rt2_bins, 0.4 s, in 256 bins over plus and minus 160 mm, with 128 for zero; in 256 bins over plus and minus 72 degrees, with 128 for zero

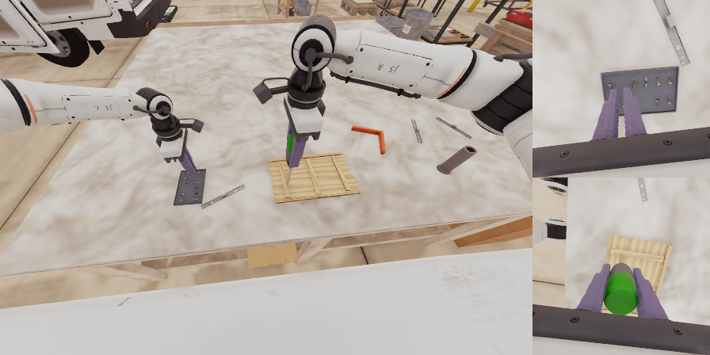R 455 -113 192, 0 1 -100, 100 3 0, 38. L 550 217 53, 0 0 -100, -100 -5 0, 9. Base. Camera 141 -8 560, 56 -6 -82, -11 -99 0

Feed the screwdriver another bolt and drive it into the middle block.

0 130 128 116 128 128 128 199 128 128 128 128 128 128 236 128 128 128
